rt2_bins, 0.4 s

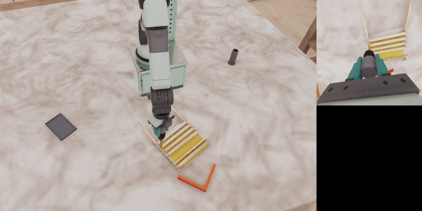R 408 -112 190, -2 1 -100, -38 92 2, 36. Camera 901 -280 1010, -59 19 -78, 30 95 0

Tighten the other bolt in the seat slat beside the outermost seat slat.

0 127 131 134 128 128 128 254
